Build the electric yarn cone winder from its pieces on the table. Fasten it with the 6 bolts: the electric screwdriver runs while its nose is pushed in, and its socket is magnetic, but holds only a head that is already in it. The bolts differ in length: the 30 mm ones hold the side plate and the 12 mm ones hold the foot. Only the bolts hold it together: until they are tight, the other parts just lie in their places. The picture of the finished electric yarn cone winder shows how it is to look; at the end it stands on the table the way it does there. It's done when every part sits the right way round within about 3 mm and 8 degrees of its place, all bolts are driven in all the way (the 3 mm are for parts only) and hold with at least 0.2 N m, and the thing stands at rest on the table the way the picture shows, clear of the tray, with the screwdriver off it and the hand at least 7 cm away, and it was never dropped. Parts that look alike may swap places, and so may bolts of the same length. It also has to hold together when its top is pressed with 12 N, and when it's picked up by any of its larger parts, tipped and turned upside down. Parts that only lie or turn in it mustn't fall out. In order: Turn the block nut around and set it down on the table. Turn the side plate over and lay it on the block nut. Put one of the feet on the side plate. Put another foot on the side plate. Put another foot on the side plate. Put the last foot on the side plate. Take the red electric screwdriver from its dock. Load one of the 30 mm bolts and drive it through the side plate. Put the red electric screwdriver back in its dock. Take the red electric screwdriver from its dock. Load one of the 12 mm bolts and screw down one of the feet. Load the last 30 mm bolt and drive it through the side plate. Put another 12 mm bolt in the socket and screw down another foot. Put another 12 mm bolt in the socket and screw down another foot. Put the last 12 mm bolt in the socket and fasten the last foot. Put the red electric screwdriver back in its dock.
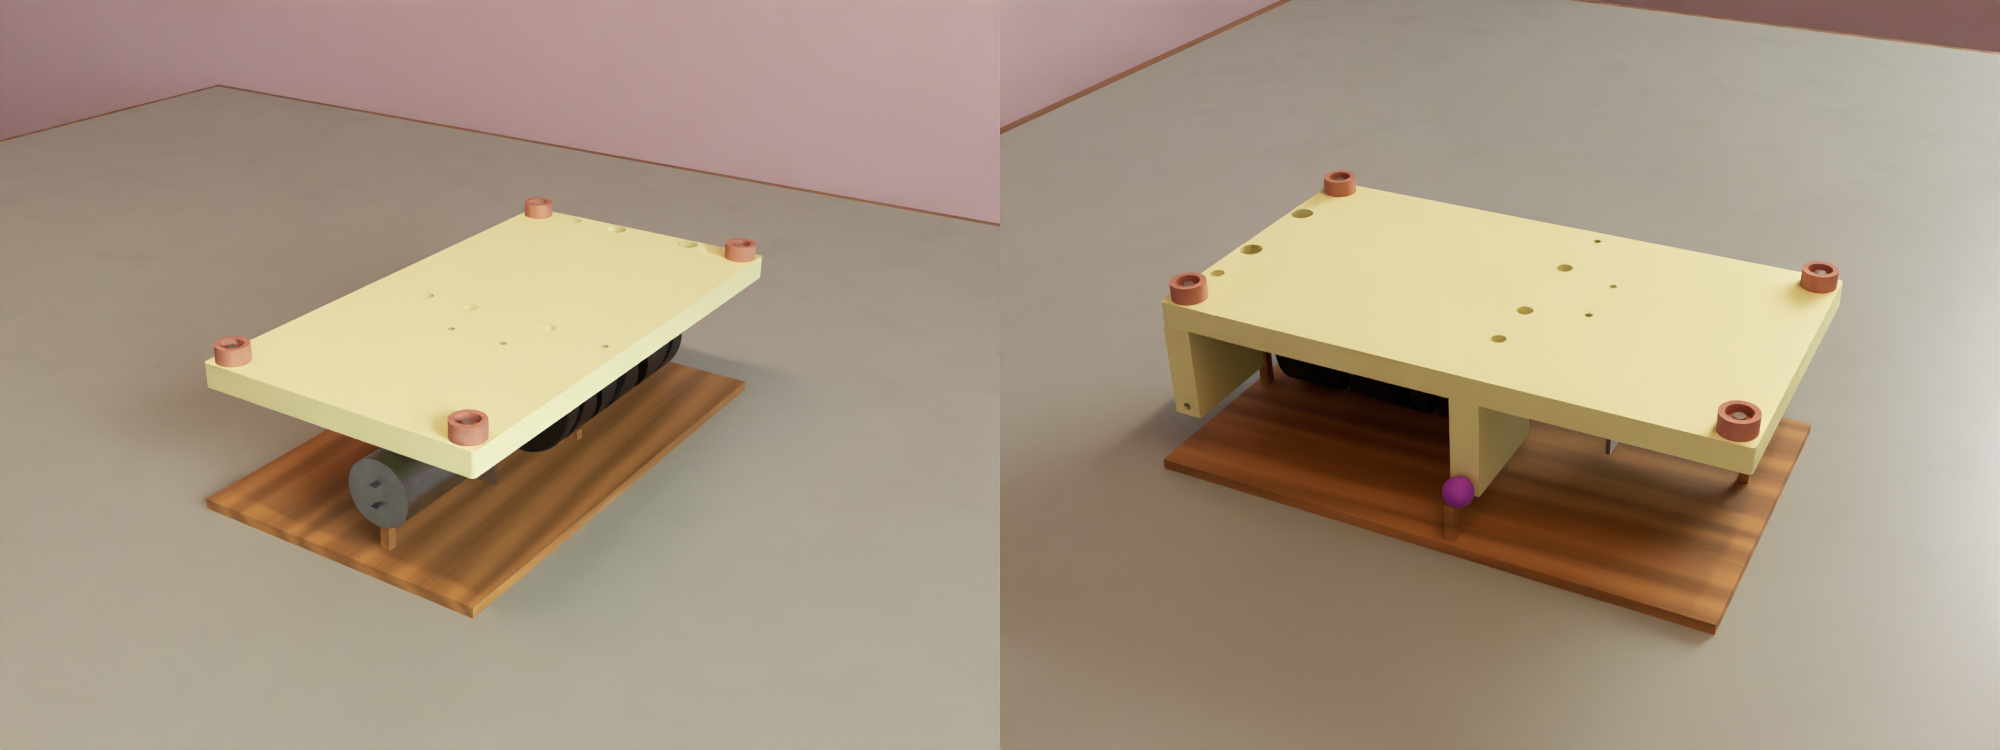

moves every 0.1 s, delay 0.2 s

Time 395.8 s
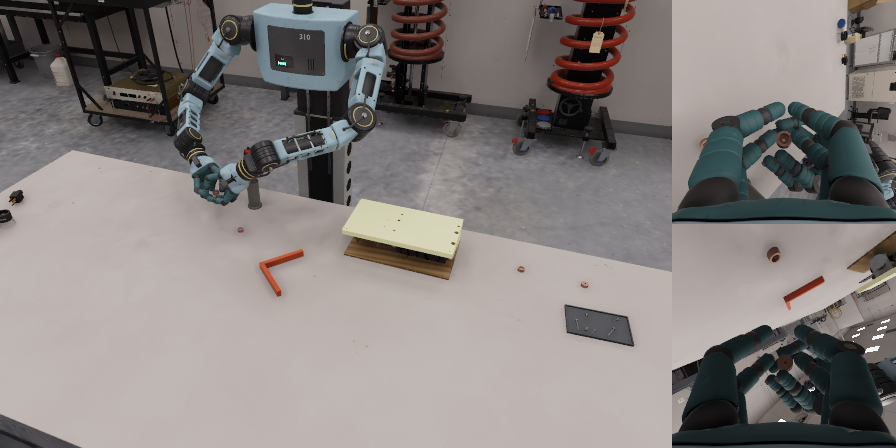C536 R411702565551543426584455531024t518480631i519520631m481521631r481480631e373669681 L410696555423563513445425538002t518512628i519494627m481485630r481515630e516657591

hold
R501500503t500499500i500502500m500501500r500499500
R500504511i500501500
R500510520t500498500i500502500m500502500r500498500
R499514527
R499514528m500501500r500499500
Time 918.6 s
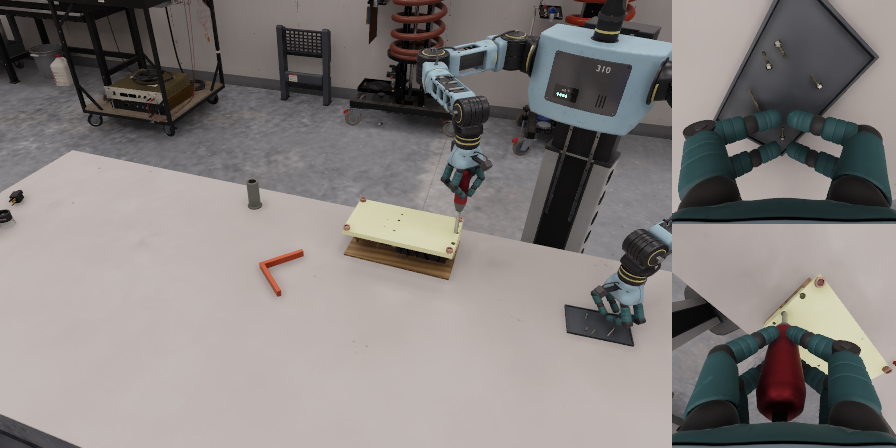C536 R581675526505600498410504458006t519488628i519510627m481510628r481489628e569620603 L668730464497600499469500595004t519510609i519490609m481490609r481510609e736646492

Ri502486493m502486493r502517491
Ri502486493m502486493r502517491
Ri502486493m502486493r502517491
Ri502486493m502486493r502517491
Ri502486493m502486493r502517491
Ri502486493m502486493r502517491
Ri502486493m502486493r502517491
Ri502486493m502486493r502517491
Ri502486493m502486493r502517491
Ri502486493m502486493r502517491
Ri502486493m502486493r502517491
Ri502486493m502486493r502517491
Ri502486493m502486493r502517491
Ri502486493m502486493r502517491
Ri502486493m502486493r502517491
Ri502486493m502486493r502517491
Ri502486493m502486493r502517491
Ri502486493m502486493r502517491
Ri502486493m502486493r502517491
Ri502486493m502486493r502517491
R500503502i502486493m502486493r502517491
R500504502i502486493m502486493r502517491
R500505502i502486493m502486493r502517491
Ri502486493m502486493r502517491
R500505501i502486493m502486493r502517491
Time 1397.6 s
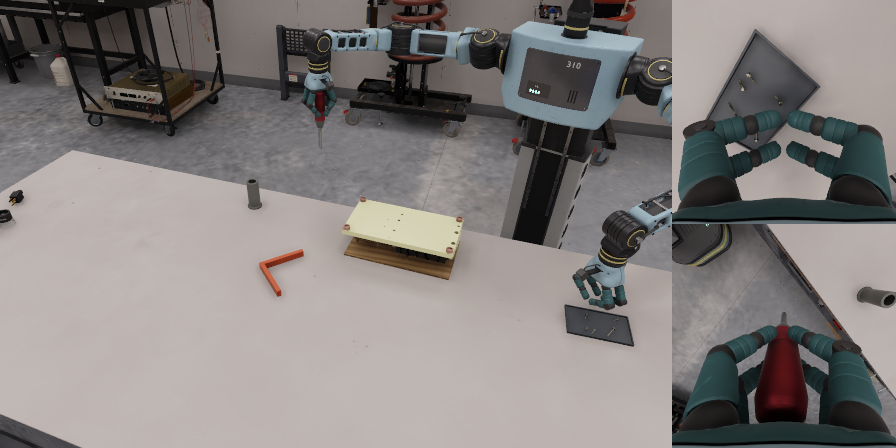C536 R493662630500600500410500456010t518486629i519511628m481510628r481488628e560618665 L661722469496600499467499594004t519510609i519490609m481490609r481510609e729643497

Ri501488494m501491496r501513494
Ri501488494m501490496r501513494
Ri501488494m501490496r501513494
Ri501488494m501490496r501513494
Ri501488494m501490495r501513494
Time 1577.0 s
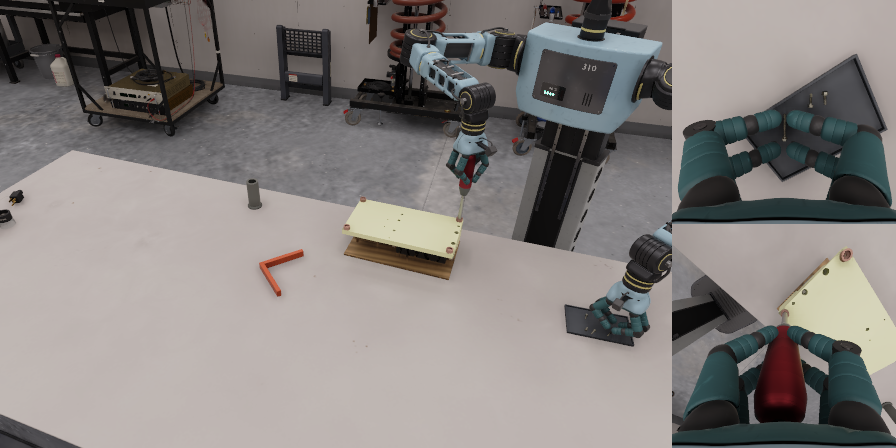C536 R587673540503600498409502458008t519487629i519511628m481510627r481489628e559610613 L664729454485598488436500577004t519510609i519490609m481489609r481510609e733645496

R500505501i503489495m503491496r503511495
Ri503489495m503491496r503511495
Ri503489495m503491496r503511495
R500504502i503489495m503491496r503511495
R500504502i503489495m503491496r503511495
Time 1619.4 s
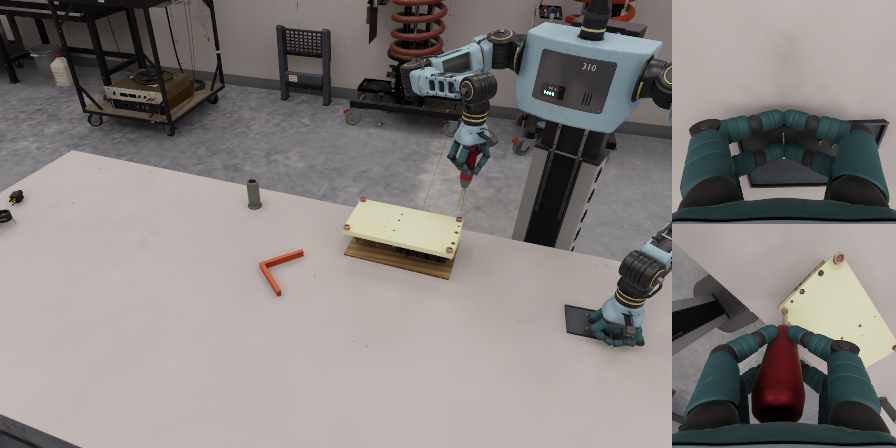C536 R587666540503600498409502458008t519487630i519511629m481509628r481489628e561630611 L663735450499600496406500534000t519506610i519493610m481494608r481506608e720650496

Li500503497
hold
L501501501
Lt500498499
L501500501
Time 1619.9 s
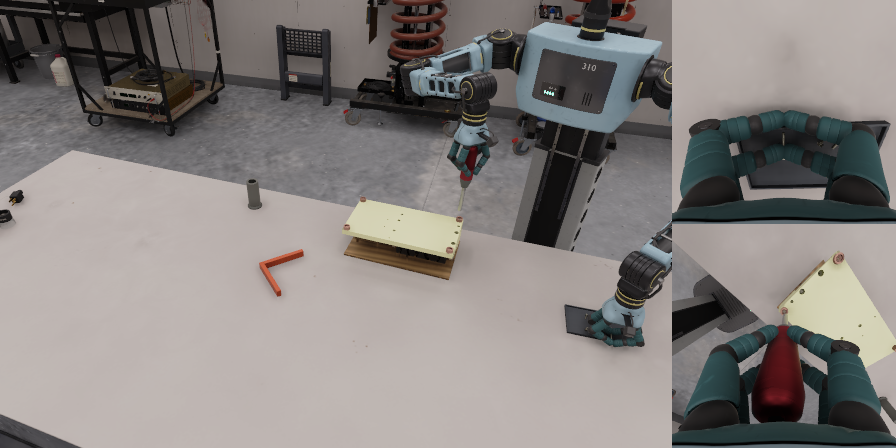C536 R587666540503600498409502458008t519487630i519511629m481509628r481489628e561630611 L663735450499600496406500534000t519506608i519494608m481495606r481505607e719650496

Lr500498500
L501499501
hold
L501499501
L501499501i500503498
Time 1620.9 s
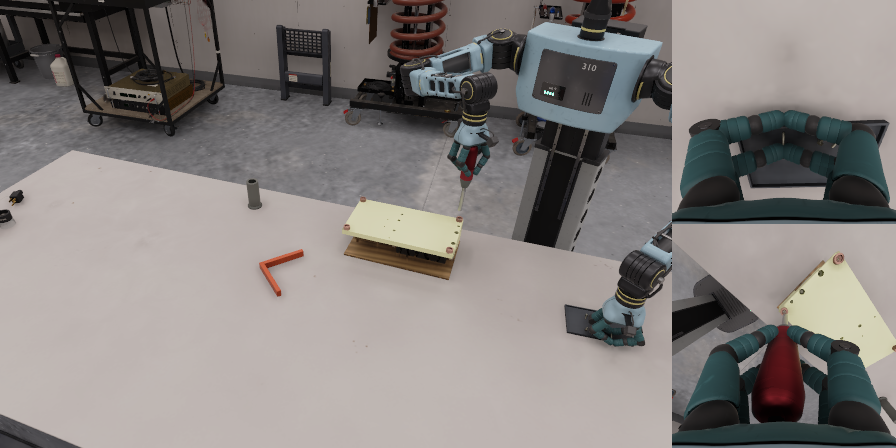C536 R587666540503600498409502458008t519487630i519511629m481509628r481489628e561630611 L663734450499600496406500534000t519506609i519494608m481495607r481504607e720650496

hold
L500498502t500498499i500503498m500501499r500499499
L500497502
L500496502
L500495501m500502499r500498499
hold
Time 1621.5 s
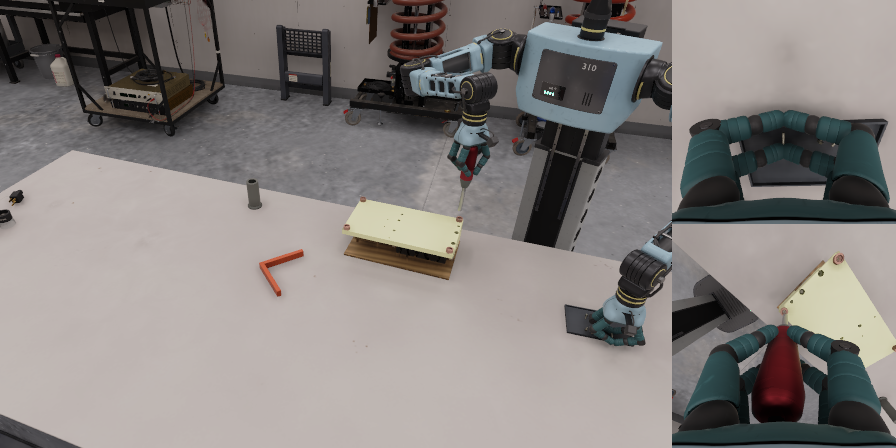C536 R587666540503600498409502458008t519487630i519511629m481509628r481489628e561630611 L663734450499600496406500534000t519506609i519494608m481495607r481504607e721649496

L500497501
Lt500497498i500504498
hold
hold
hold
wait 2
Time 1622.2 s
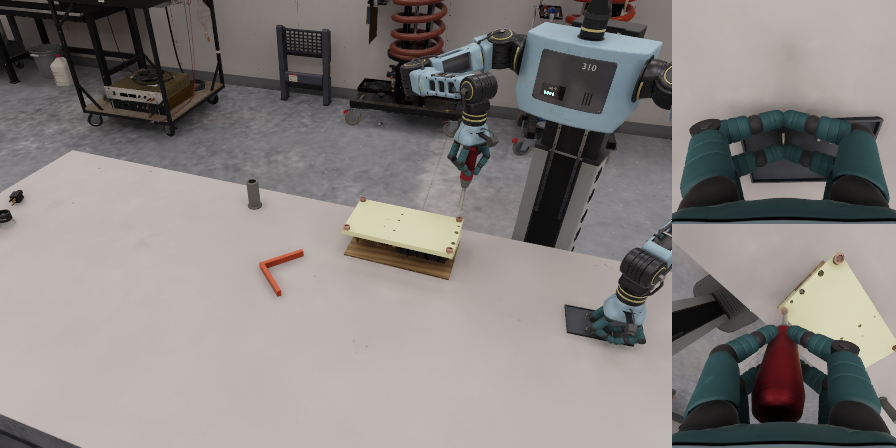C536 R587666540503600498409502458008t519487630i519511629m481509628r481489628e560630611 L663733450499600496406500534000t519505609i519494609m481495607r481504607e721649495

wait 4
R500498493496499496500 L500494502
R499499484491497492500 L500488503500502500500
R504508481483495486500 L500486506501511500500e504492496
R510519485477493481500 L500488509501523500500
R518532495472492478500 L499492512501532500500
R524541506470492477500 L499495514501537500500
R529547514469492477500 L499498515501539500500
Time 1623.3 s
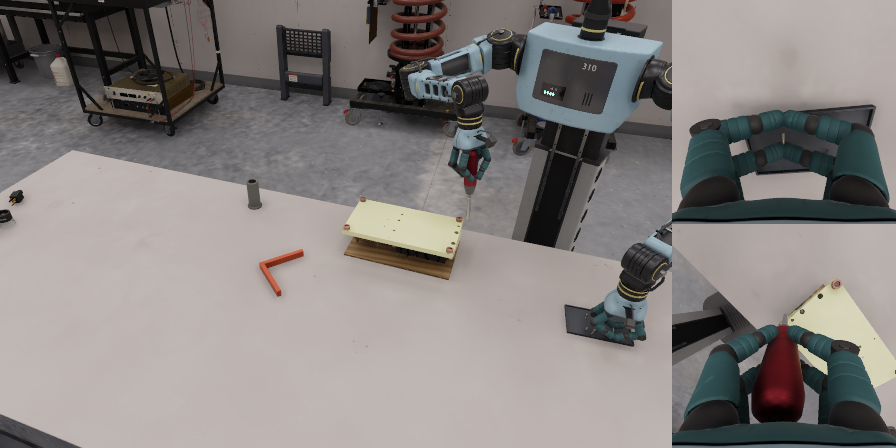C536 R589670534520596481413509452008t519487630i519511629m481509628r481489628e560636618 L663729451498600497412500547000t519505609i519494609m481495607r481504607e723647494

R532550519468492477500 L499499515501540500500
R533553521468493477500e517527563 L499500515500540500500
R533554521467494478500 L499500514500540501500
R532555521467495479500 L499500514500540501500
R531556521467497480500 L499499514501539501500e502496499
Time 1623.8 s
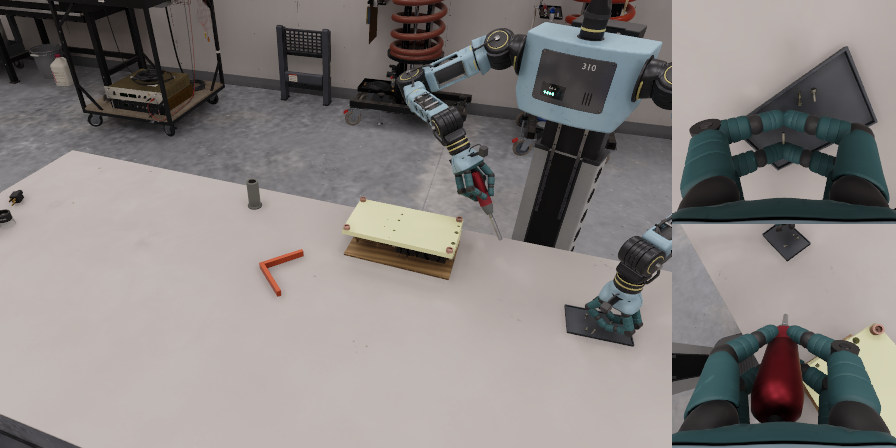C536 R602689538552570450423512437007t519487630i519511628m481509628r481489628e565649643 L662729457497600499449500586000t519505609i519494609m481495607r481504607e726646495

R531555517469499482500 L498499514500539501500
R531552512472500484500i500487494m500489495 L498499514500539501500
R531543502478501488500 L499500514500540501500
R530533492485501492500 L498499514500540502500
R525522487 L498500515500540502500
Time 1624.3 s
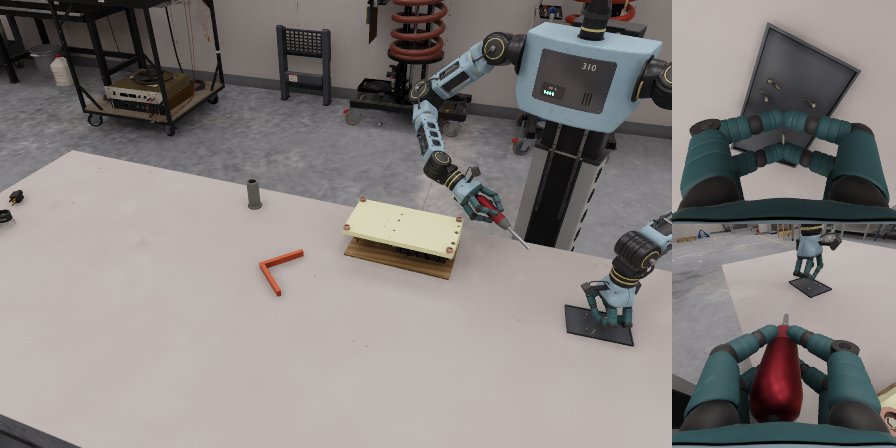C536 R614710544569528433429504430007t519487630i519510628m481508628r481489628e583667651 L661729463496600501501499600000t519505609i519494609m481495607r481504607e728645494

R519514486 L498500515500540502500
R512507490 L498500515500539502500
R506503495 L498499515500539502500
L499499515499539502500e502496498
L499499515499540502500
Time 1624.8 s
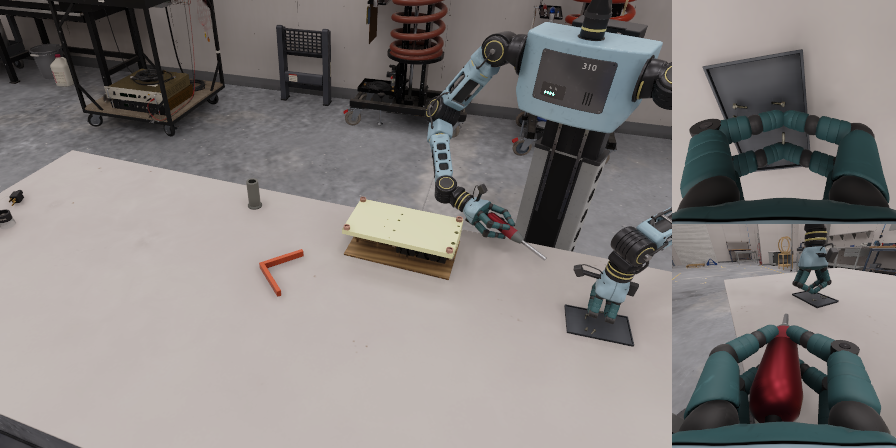C536 R623718539569518430429501430007t519487630i519510628m481508628r481489628e590674646 L661729468494600503554500584000t519505609i519494609m481495607r481504607e729644495

L499499515499540503500
L499499515499540503500
L499500515499539503500
L499500515499539503500
L498500515499539503500
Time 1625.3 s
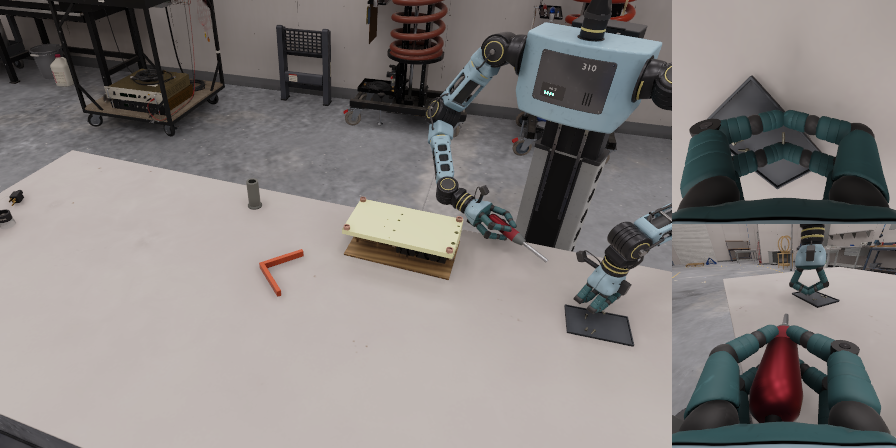C536 R623718539569518430429501430007t519487630i519510628m481508628r481489628e590674646 L660729474493600505590504544000t519505609i519494609m481495607r481504607e731643494

L498499515498540503500
L498499515498540504500
L498499514498540504500
L498499515498539504500e499496499
L498499515498539504500
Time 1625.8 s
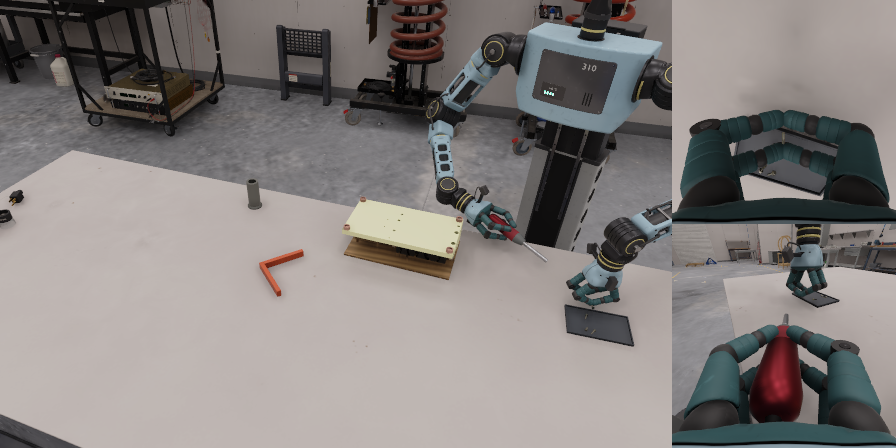C536 R623718539569518430429501430007t519487630i519510628m481508628r481489628e590674646 L659729479492599507599509490000t519505609i519494609m481495607r481504607e731643494

L498499515498539504500
L498499515498539504500
L499499514498539504500
L499499514497539505500
L499499514497540505500
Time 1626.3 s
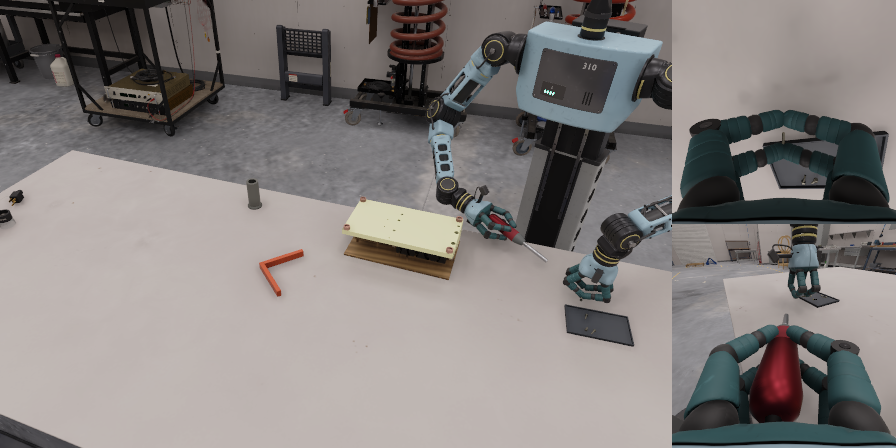C536 R623718539569518430429501430007t519487630i519510628m481508628r481489628e590674646 L659729485491599509579513440000t519505609i519494609m481495607r481504607e732642494

L499499515497540505500
Ri500488494 L498499515497539505500
L498500515497539505500
Rt499508497 L499500514497539506500
L499500514497539506500
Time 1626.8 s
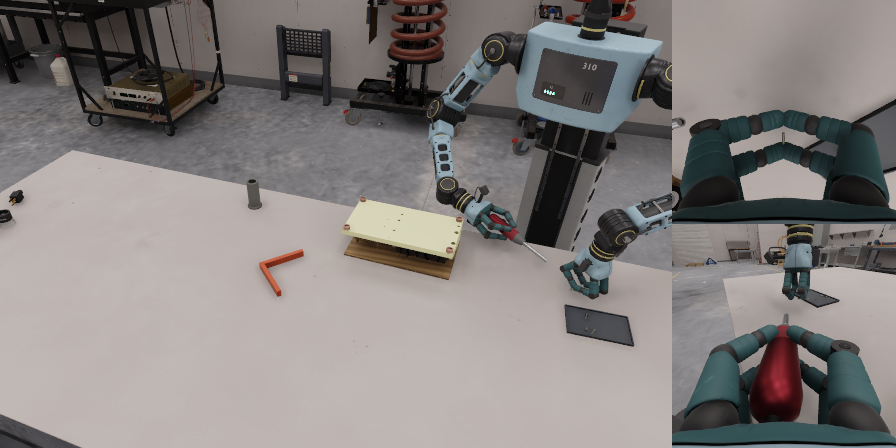C536 R623718539569518430429501430007t519487630i519510628m481508628r481489628e590674646 L658729490490599510535513407000t519505609i519494609m481495607r481504607e732641494

L499499514497539506500e499497498
L499500515497539506500
L499500515497539506500
L499500515496539506500
L499500515496539506500
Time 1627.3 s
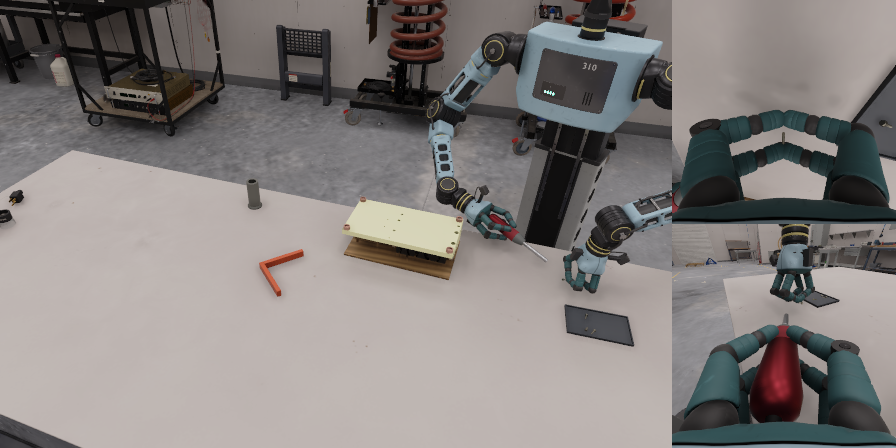C536 R623718539569518430429501430007t519487630i519510628m481508628r481489628e590674646 L657729495488598512481510402000t519505609i519494609m481495608r481504608e732641494

L499499514496539507500
L499500513497534506500
L499499511498527505500
L499499508498517503500
hold
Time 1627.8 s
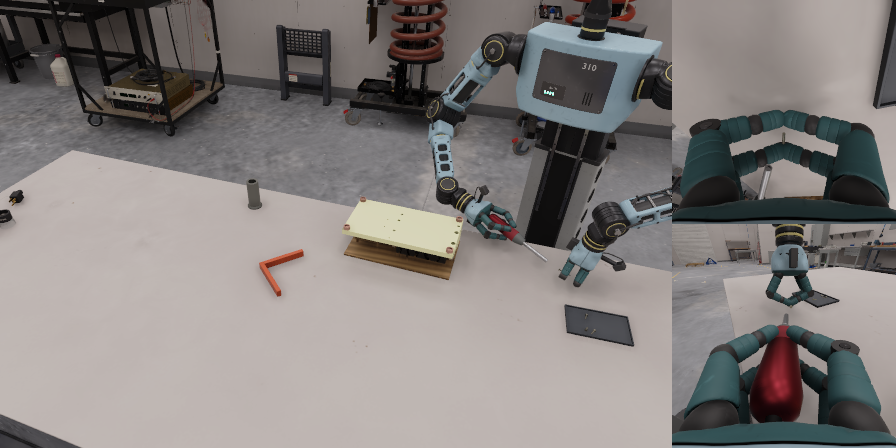C536 R623718539569518430429501430007t519487630i519510628m481508628r481489628e590674646 L656729501487598514435502424000t519505609i519494609m481495607r481504608e732641494

hold
L500500501500501500500
hold
hold
hold
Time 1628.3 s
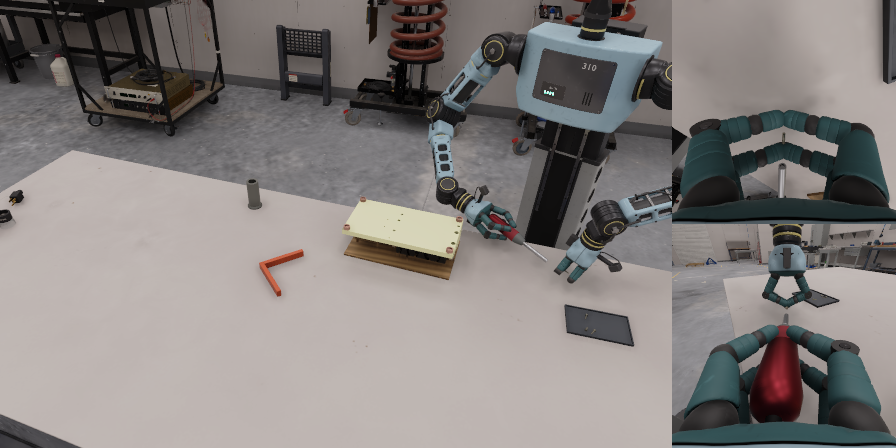C536 R623718539569518430429501430007t519487630i519510628m481508628r481489628e590674646 L656729502486598515427500432000t519505609i519494609m481495607r481504608e732641494

hold
hold
Rr500514494
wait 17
Ri500488495
hold
hold
hold
hold
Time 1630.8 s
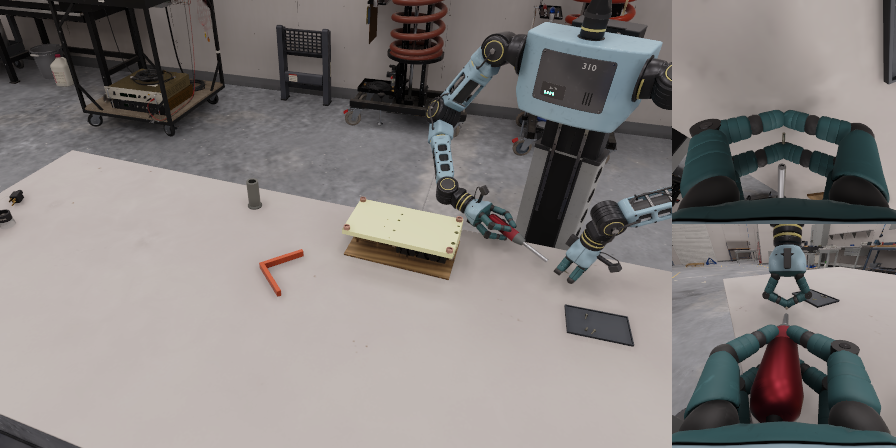C536 R623718539569518430429501430007t519487630i519511629m481509628r481489628e590674646 L656729502486598515427500432000t519505609i519494609m481495607r481504608e732641494

hold
hold
hold
hold
hold
hold
hold
hold
hold
hold
hold
hold
Rr500514493
hold
hold
hold
hold
hold
hold
Ri500487494
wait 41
R501499500500500499500
R503498495504500494500 L500499501
R505498490508501487500 L500499502
R507499487509501487500
R508500488506501490500
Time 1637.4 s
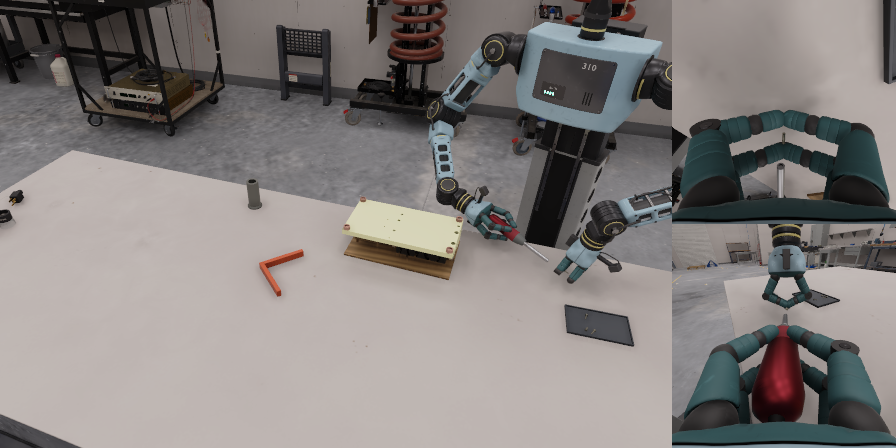C536 R623718537570517430429507430007t519487630i519511629m481509628r481489628e591675644 L656729502486598515427500432000t519505609i519494609m481495607r481504608e732641494

R507500492 L500499501
R505499497501500498500
hold
hold
hold
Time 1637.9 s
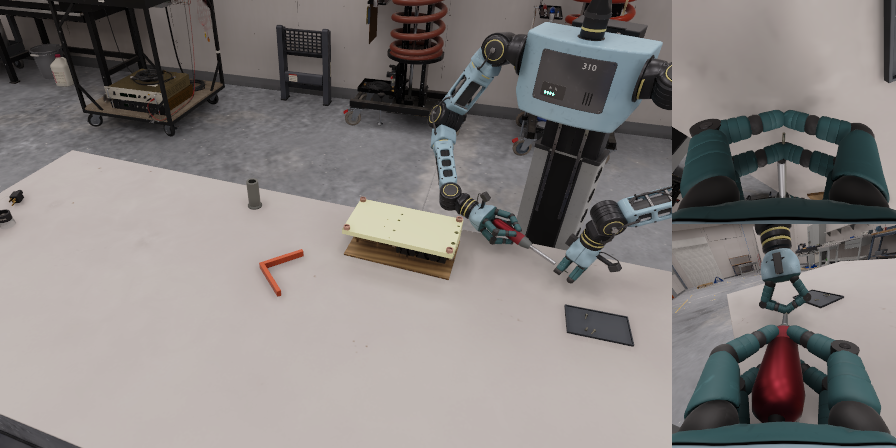C536 R626718534571514431429517431007t519487630i519511629m481509628r481489628e592676641 L656729502486598515427500432000t519505609i519494609m481495607r481504608e732641494

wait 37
Rr500513494
L500499502
L499499505
L499500506
L498500506
L499500504498500502500
L499499503496499505500
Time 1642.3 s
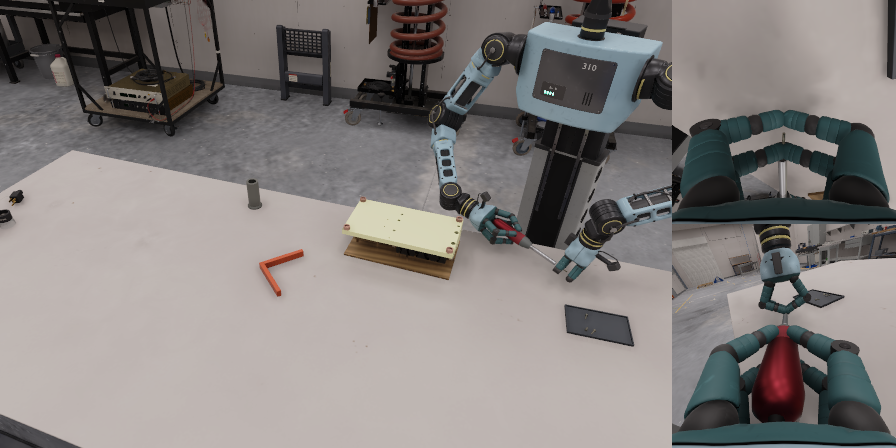C536 R626718534571515431429517431007t519487630i519511629m481509628r481489628e592676641 L655729503486598515427500432000t519505609i519494609m481495607r481504608e731641494

L500499502494498507500
L500499502494498507500
L500499501495498505500
L500500501498499502500
L500499501501501499500
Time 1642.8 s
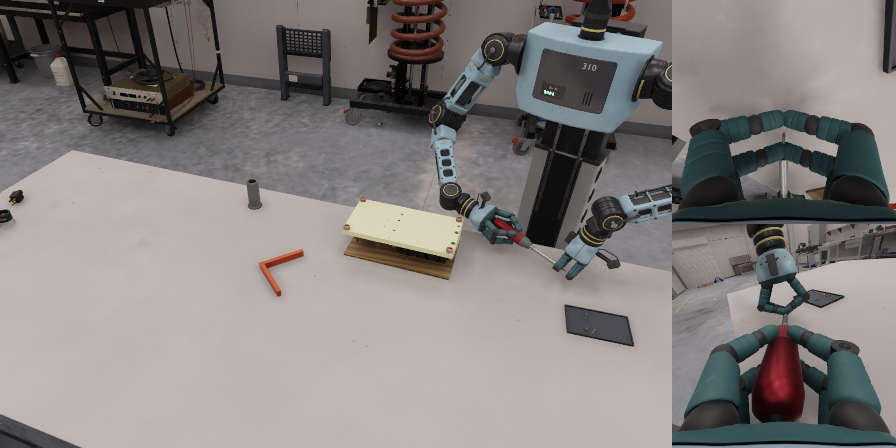C536 R626718534571515431429517431007t519487630i519511629m481509628r481489628e592676641 L655729504479597508429490431000t519505609i519494609m481495607r481504608e734641495

L499499501504502496500
L499499500507502493500
L500499501509502490500
L500499501509503490500
L500499502508503491500
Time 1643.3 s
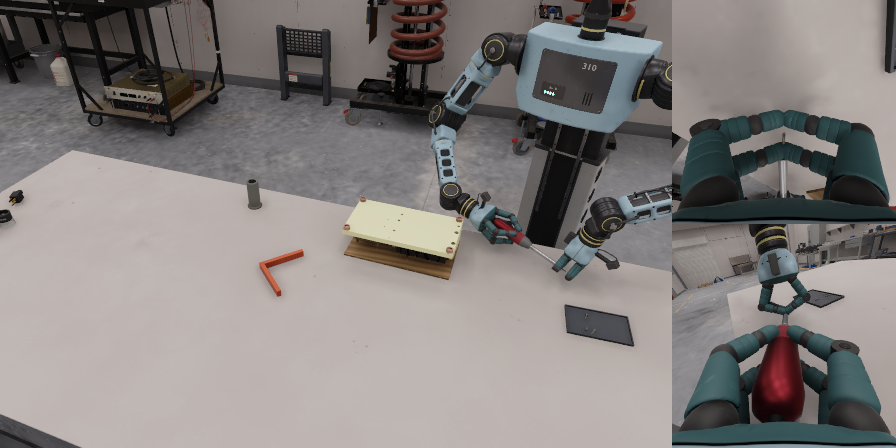C536 R626718534571515431429517431007t519487630i519511629m481509628r481489628e592676641 L654729504485598514427499432000t519505609i519494609m481495607r481504608e731641494

L501499502506502493500e485500497
L501500503
L500500502501500499500
L500500501498499502500
L500499501495499506500
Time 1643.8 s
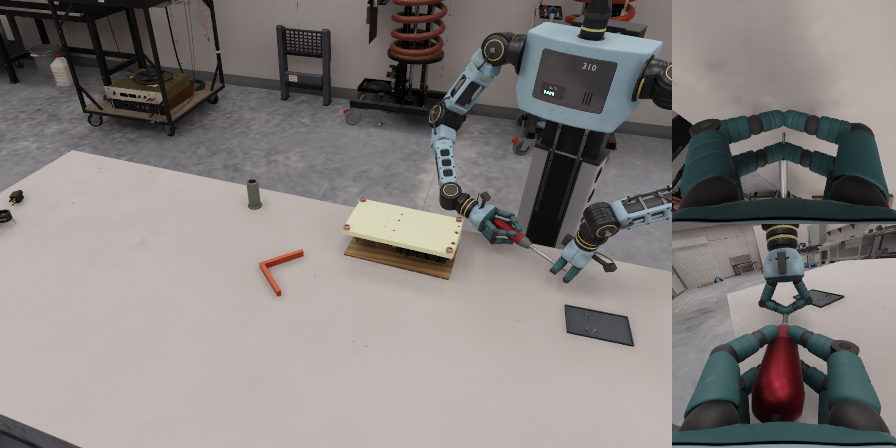C536 R626718534571515431429517431007t519487630i519511629m481509628r481489628e592676641 L655729504494597522426510434000t519505609i519494609m481495607r481504608e727642493

L500499501492498508500
L500498501491497510500
L500498501491497510500
L500498501492498509500
L501498502494498507500
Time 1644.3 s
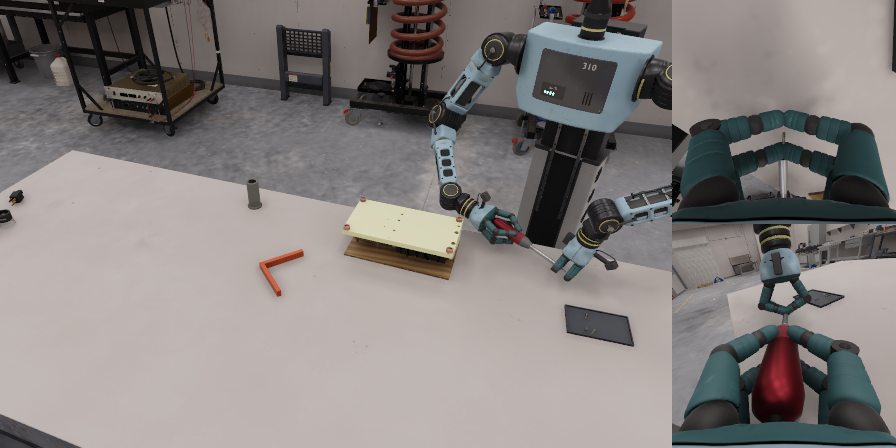C536 R626718534571514431429517431007t519487630i519511629m481509628r481489628e592676641 L654729504484598512427497431000t519505609i519494609m481495607r481504608e732641494

L500499502497499504500
L500499502500500500500
L500500501503501496500
L499500501506502493500
L499500501507502493500
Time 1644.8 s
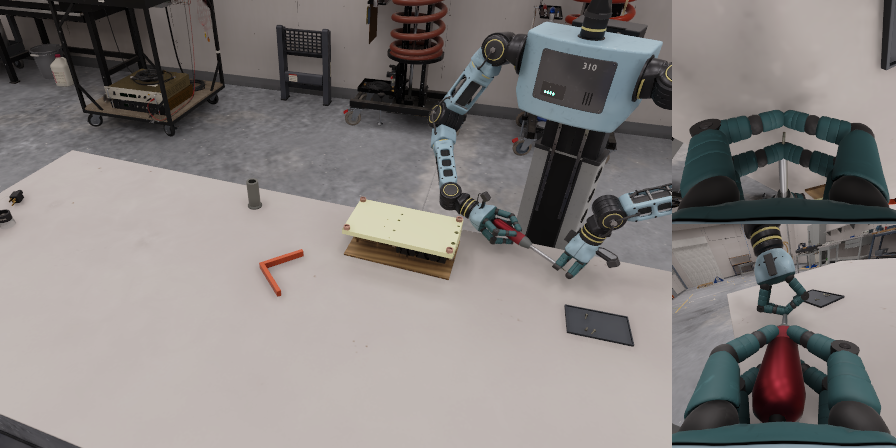C536 R626718534571515431429517431007t519487630i519511629m481509628r481489628e592676640 L654729504480598508428491431000t519505609i519494609m481495607r481504608e734640494

hold
hold
L501499502
hold
hold
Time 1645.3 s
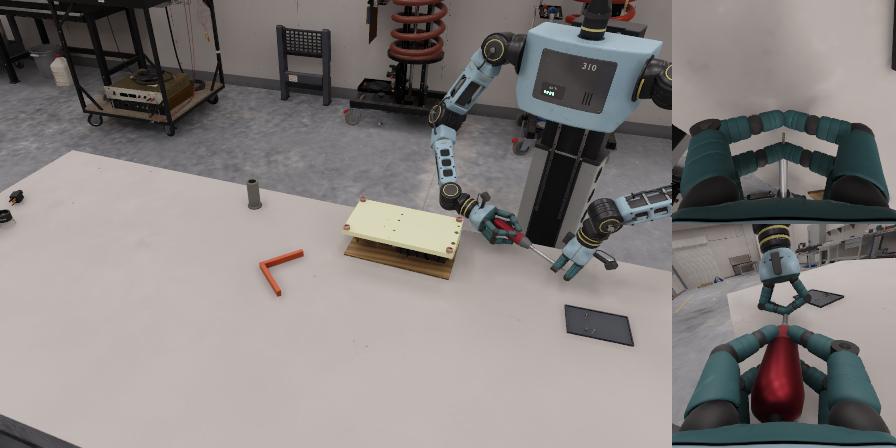C536 R626718534571515431429517431007t519487630i519511629m481509628r481489628e592676641 L654729504486598515427500432000t519505609i519494609m481495607r481504608e731641494

Rt499507497
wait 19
L501499500
hold
hold
hold
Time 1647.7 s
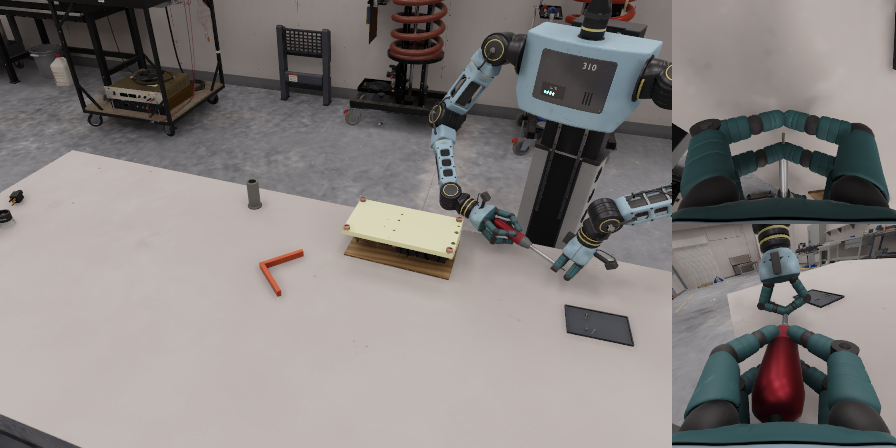C536 R626718534571515431429517431007t519487630i519511629m481509628r481489628e592676640 L654729504486598515427500432000t519505609i519494609m481495607r481504608e731641494

hold
R500499501
hold
hold
hold
R500499501
hold
hold
hold
hold
Rm500488494
hold
hold
hold
hold
hold
hold
hold
hold
hold
hold
hold
hold
hold
hold
hold
hold
hold
hold
hold
Ri500487493
hold
hold
Ri500487494
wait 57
Rr500514493
hold
hold
hold
hold
hold
hold
hold
hold
hold
hold
hold
hold
hold
hold
Ri500488494 Lt500499499i500502498m500500499r500500499
L500499502t500502500i500499500m500497501r500503501
Lt500504500i500496500m500495501r500506501
Lt500504500m500495502r500506502
R500499501
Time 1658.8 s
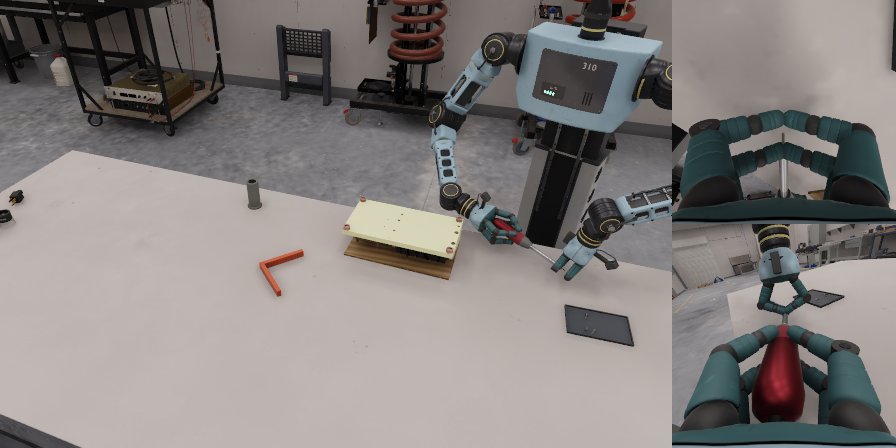C536 R626718534571515431429517431007t519487630i519511628m481509628r481489628e592676640 L654729504486598515427500432000t519507609i519492609m481493608r481506608e731641494

hold
Lr500501500
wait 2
L501499500
R499498502 L501496499
R498498503 L503491498
R495497507 L504484495500493499500
R491495512 L505478492501485498500
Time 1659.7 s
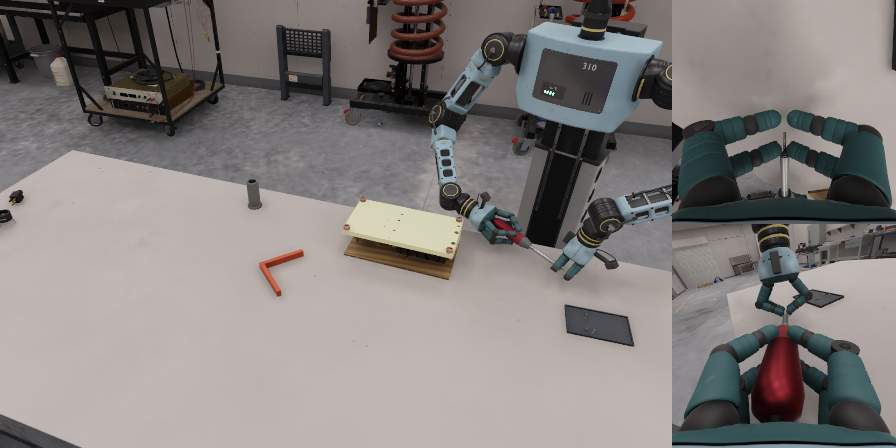C536 R625718534571515431429517431007t519487630i519511628m481509628r481489628e592676641 L654728504486598515427500432004t519510609i519490609m481490609r481510609e731640493

R486490517 L504480490502475497500
R482483519501500500500 L502486489503468496500
R476471515505500504500e471476519 L501492489503463496500
R471458507511500508500 L500495490503461496500
R466449496518500514500 L500497490503460496500
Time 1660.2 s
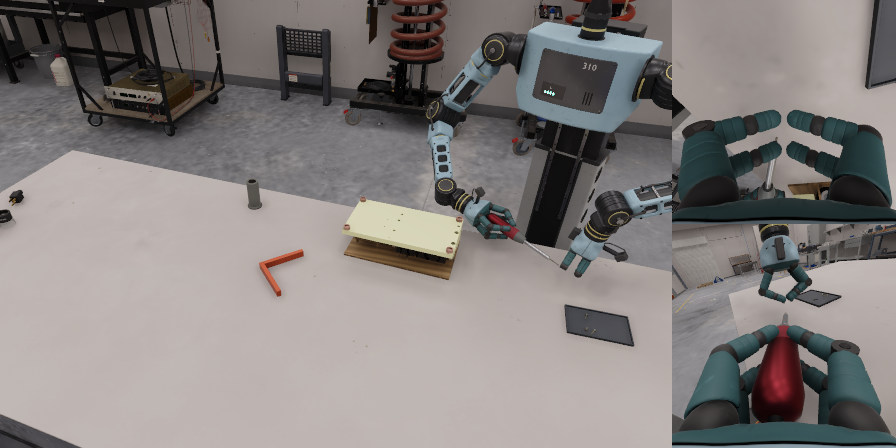C536 R620714539570515431429518432007t519487630i519511628m481509628r481489628e587672647 L656722500485598513448504415004t519510609i519490609m481490609r481510609e735638494

R463445487524500518500 L500498490503460495500e499499499
R460444480528501521500 L500498489503460495500
R459445477529503522500 L501499489503460496500
R458447476530504524500 L501499489502459496500
R459448476530505525500 L501499490502459496500
